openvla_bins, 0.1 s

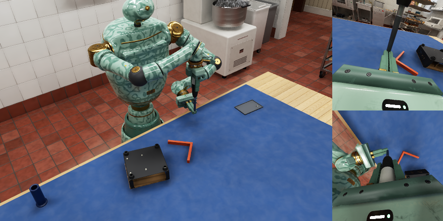R 146 -117 1387, 5 81 58, 37 52 -77, 30. L 149 4 1484, 37 65 -66, -93 25 -27, 2. Base. Camera 1008, -5 -81 -59

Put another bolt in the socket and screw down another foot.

128 128 128 128 128 128 0 128 128 128 128 128 128 36 128 128 128
